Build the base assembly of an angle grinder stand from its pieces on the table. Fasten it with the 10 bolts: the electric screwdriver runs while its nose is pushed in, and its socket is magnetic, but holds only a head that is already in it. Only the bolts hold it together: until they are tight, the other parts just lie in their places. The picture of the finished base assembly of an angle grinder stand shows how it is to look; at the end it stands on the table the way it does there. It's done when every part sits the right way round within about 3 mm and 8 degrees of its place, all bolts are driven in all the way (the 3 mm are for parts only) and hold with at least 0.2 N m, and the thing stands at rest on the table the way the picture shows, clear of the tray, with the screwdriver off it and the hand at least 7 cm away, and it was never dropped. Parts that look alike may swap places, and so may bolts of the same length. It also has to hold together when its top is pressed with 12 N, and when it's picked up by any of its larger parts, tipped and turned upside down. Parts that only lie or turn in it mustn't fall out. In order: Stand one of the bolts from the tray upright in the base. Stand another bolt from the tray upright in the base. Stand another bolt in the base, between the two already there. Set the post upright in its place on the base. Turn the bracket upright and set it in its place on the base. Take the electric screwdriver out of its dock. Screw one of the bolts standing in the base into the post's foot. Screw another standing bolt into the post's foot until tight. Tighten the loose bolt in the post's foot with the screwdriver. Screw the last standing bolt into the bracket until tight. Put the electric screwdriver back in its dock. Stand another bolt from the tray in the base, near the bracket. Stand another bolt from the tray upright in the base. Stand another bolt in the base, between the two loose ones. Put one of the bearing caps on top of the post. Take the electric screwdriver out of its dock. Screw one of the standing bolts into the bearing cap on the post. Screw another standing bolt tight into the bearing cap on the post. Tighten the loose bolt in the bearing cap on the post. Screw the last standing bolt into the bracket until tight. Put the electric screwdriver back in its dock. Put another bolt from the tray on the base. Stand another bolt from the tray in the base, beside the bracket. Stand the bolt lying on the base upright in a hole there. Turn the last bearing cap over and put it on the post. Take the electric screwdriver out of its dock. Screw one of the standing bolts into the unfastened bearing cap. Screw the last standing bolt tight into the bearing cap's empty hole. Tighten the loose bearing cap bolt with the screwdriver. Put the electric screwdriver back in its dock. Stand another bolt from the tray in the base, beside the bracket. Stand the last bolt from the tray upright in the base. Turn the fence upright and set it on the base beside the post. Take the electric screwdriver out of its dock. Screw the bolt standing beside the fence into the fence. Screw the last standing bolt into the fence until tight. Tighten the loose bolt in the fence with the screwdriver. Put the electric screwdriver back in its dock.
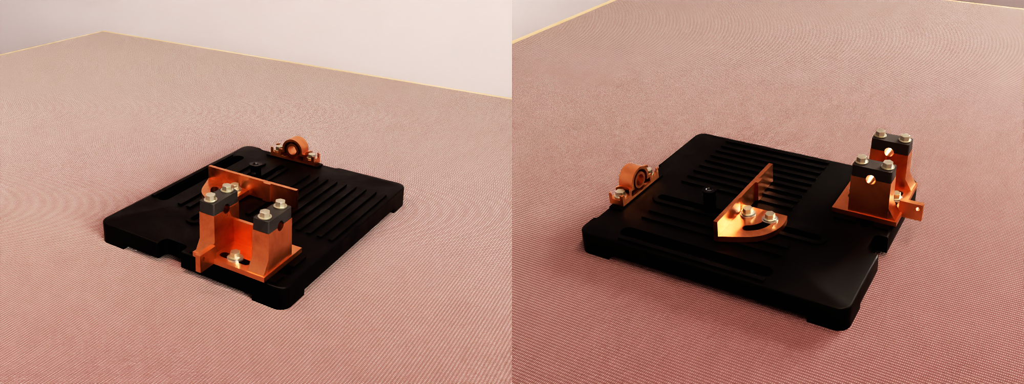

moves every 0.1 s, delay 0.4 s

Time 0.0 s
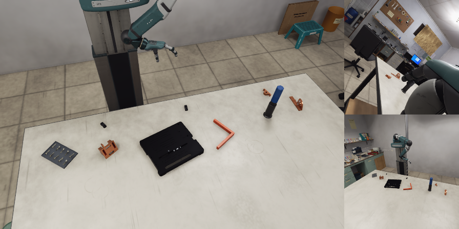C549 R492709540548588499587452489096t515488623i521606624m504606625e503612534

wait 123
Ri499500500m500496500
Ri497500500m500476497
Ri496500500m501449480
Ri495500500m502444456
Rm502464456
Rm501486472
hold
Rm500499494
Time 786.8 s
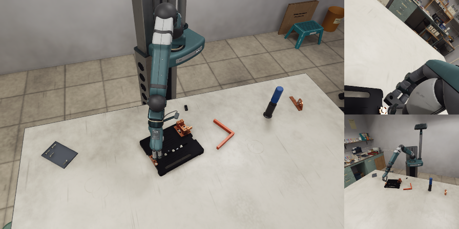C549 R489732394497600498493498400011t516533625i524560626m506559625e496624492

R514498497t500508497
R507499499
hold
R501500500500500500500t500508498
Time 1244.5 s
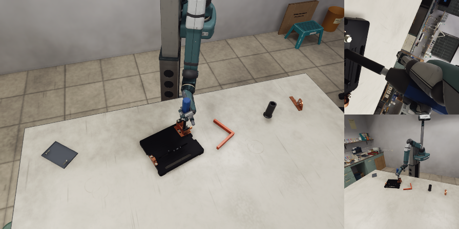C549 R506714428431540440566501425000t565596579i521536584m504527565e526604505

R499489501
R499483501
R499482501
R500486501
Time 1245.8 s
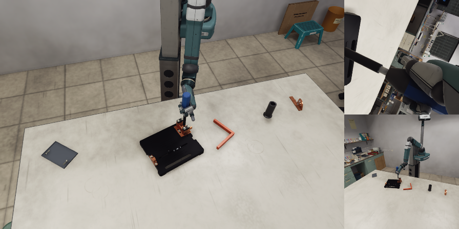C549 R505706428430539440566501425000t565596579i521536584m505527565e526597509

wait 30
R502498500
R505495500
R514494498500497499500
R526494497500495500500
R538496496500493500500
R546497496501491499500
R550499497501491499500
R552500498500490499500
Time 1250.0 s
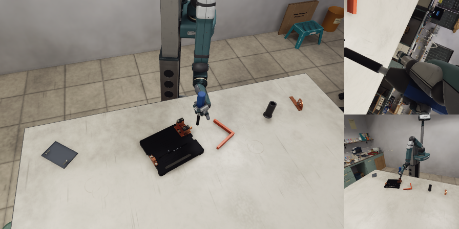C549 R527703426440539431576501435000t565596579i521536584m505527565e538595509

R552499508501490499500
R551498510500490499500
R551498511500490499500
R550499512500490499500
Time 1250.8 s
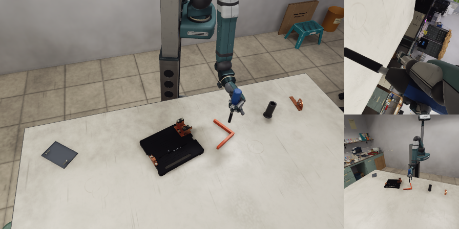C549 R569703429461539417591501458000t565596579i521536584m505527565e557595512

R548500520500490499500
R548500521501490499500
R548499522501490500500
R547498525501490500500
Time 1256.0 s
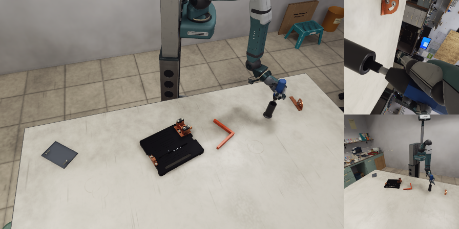C549 R634720460503540408600500503000t565596579i521536584m505527565e590609521

R501508502
R501504501
R500502500
hold
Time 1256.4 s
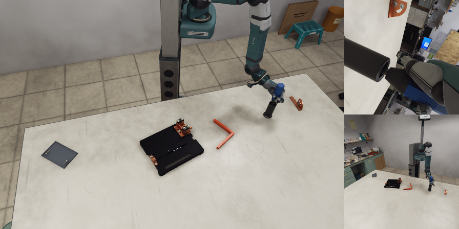C549 R634727460503540408600500503000t565596579i521536584m505527565e591615519

hold
hold
hold
hold
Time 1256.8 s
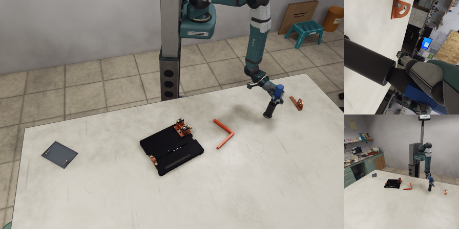C549 R634728460503540408600500503000t565596579i521536584m505527565e592616519

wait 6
R500500501
R500501501
R500502501
R500502501
hold
hold
hold
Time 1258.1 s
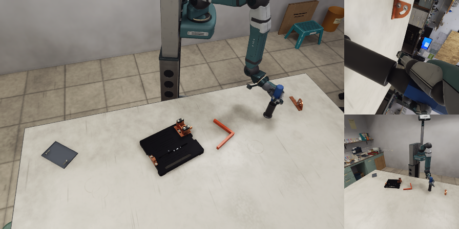C549 R634729460503540408600500503000t565596579i521536584m505527565e592617519

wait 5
R500500500t499500501i500501493m500505496
Ri501514508m500513519
Ri501531518m500535539
R501499501i505538518m501549541
R501500500500500500500i501534512m500547526
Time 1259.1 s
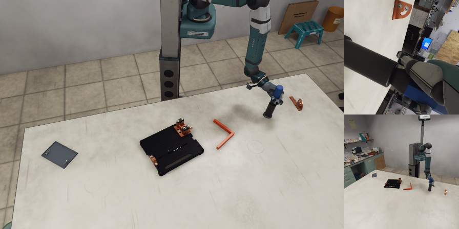C549 R633729460503540408600500503000t565596579i521537584m505527565e592617518

Rt498501501i499517504m500527511
Ri499507500m500513503
Ri500501500m500504501
hold
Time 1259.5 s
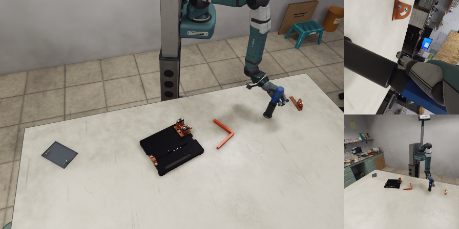C549 R634729461503540408600500504000t565595579i524574605m505572608e592617519

Rt500499500
hold
Rt499500500
hold
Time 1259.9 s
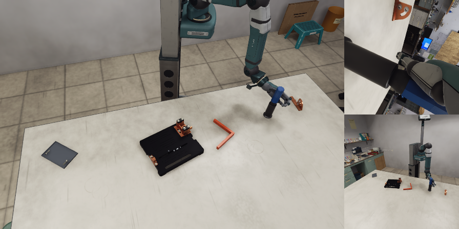C549 R634729461503540408600501504000t564596580i523581605m505584611e592617519

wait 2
Rt501500500
R503501503500499500500
R508501511500497500500
R513501523500495500500
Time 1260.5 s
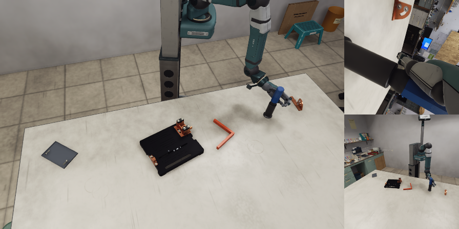C549 R634729461503540409600500503000t563596580i523581605m505584611e592617519

R517500534500493500500
R519499539500492500500
R521499540500491500500
R519500536500492500500
R516500529500493500500
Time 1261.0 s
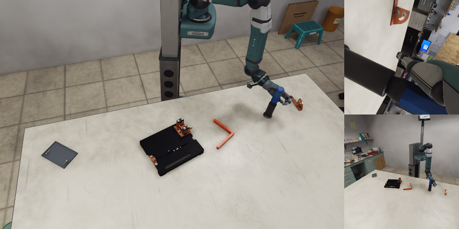C549 R638729469509540409600500510000t565596580i523581605m505584611e596617522

R511500519
R505500509500498500500
hold
hold
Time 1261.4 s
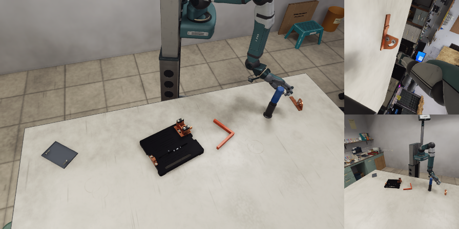C549 R646729483518540410598501520000t565596580i523581605m505584611e601616529

hold
hold
hold
hold
hold
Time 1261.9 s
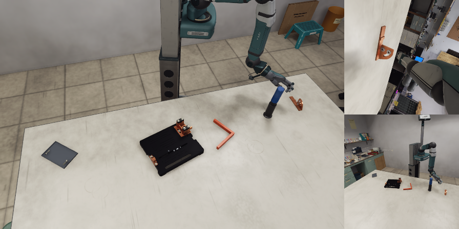C549 R647729485520540411598500522000t565596580i523581605m505584611e602616530

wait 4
Rt505494503i500501504m500498499
Rt512471519i497508514m500488496
Rt501440537i494518519m500469482
Rt469415541i494518514m501464470
Rt446419527i495514505m502473470
Ri497507500
Rt474472498
Rt491488497m500499496
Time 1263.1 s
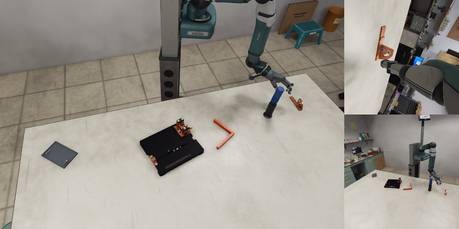C549 R647729485520540411598501522019t569544614i518599624m505556595e602616530

Rt492495498
hold
hold
hold
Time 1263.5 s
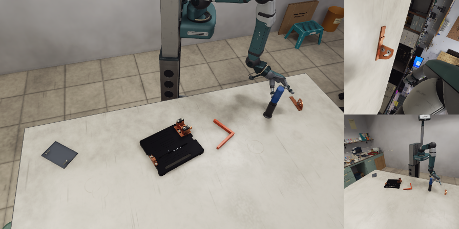C549 R647729485520540411598501522070t522490624i515604624m506544576e602616530

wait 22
R501500501 B500500505
R505500507500498500500 B500500518
R512500518500496500500 B500500537
R518500528500493500500 B500500553
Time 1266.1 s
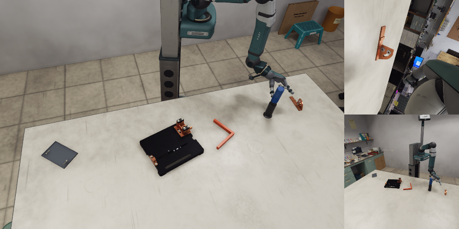C549 R647729485520540411598500522071t516488623i515604624m506544574e602616530

R519499532500493500500 B500500562
R514500526500494500500 B500500561
R506500513 B500500552
R498500496500501500500 B500500536
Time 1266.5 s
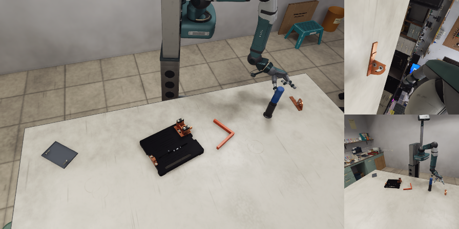C549 R659729503533540414593500536071t516488623i515604624m506544574e609616541

R492500479500505500500 B500500517
R489500467500507500500 B498500503
R489500467500507500500 B494500498
R491499477500505500500 B489500499
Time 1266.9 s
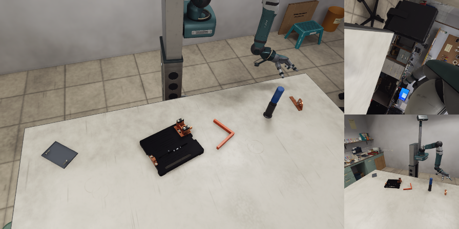C549 R672729531548540422585501553071t516488623i515604624m506544574e615616557

R494499488 B485500500
R497500495500501500500 B481500500
B476500500
B472500500
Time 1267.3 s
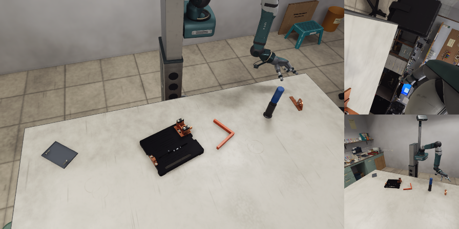C549 R666729519542540419589501546071t516488623i515604624m506544574e610616551

B468500500
R499499500 B463500501
B459500501
R499499500 B456500501
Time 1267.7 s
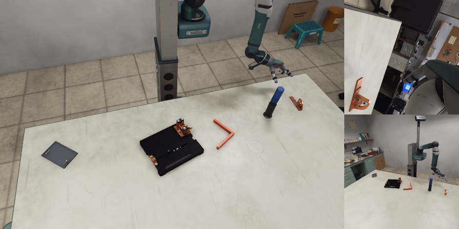C549 R656729517541540418589501545071t516488623i515604624m506544574e601616549

B452500500
B448500500
B445500500
B442500501
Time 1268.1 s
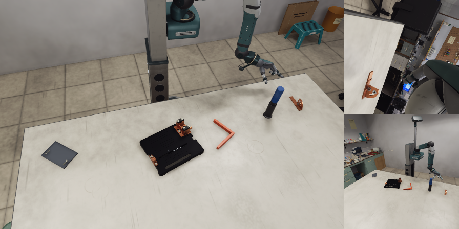C549 R640729515541540418589501545071t516488623i515604624m506544574e585616547

R500500501 B439500501
B436500501
B433500501
B430500501
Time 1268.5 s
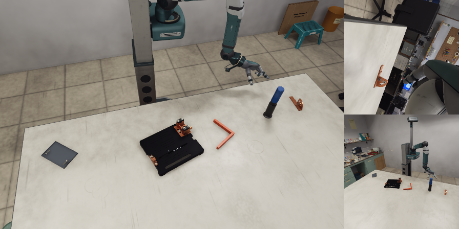C549 R618729512541540418589501545071t516488623i515604624m506544574e563616544

B428500501
B427500501
B426500501
B424500501
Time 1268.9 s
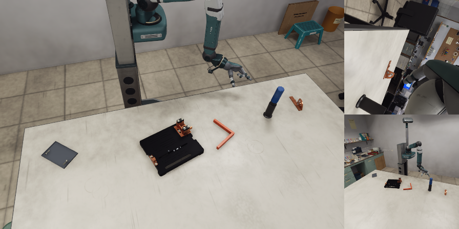C549 R591729508542540419589501546071t516488623i515604624m506544574e536616540

B422500501
B421500501
B421500501
B420500501
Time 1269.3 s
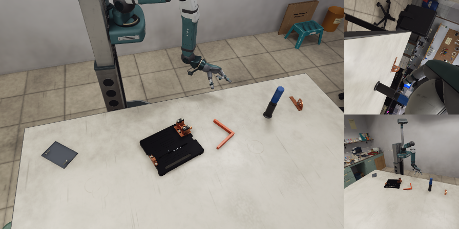C549 R557729504542540419589501546071t516488623i515604624m506544574e506616536

B419500501
B419500501
B420500501
B421500501
